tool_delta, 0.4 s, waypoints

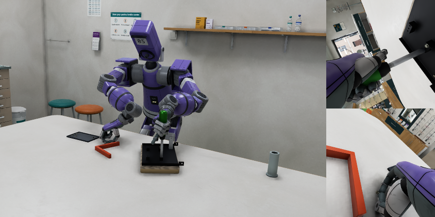R -256 570 1574, -10 99 -1, -99 -10 -2, 0, tips 18 40 104, 20 54 107, 7 44 67, -10 42 59. L 43 409 1252, 50 33 -80, 86 -10 50, 0, tips 65 -95 79, 21 -31 72, 5 -28 60, -11 -25 54. Base. Camera 1324, 1 23 97, 100 -4 0

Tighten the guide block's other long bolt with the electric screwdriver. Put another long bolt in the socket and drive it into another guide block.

R501500502500500500500t501501500i500497499m500500500r500500499 L507499503500500501500t499500501i501499494m500496499r499496496 B500500500
